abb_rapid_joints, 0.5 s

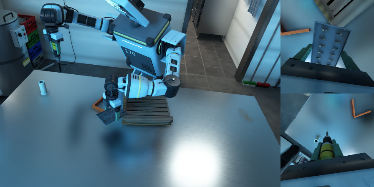R joints 142 39 -90 81 105 -106 43, 560 -260 331, 0 0 -100, 0 100 0, 32. L joints 109 33 -78 87 80 -95 38, 572 181 107, 0 0 -100, 25 97 0, 96. Torso joints 371. Base. Camera 1197 753 937, -66 -42 -63, -58 81 7
T_ROB_R: MoveAbsJ [141.8,39.3,-90.2,80.5,104.9,-106.2,43.1], vmax, fine, tool0;
T_ROB_R: g_MoveTo 32.2;
T_ROB_L: MoveAbsJ [108.7,32.7,-78.3,86.9,80.4,-95.1,38.1], vmax, fine, tool0;
T_ROB_L: g_MoveTo 95.7;
Set_torso [371.5];
Set_base [0.0,0.0,0.0];

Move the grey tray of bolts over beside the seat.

T_ROB_R: MoveAbsJ [141.9,39.3,-90.2,80.7,105.0,-106.2,43.4], vmax, fine, tool0;
T_ROB_R: g_MoveTo 14.6;
T_ROB_L: MoveAbsJ [108.9,32.9,-78.1,87.2,80.6,-95.3,38.2], vmax, fine, tool0;
T_ROB_L: g_MoveTo 75.0;
Set_base [-10.0,16.2,0.8];
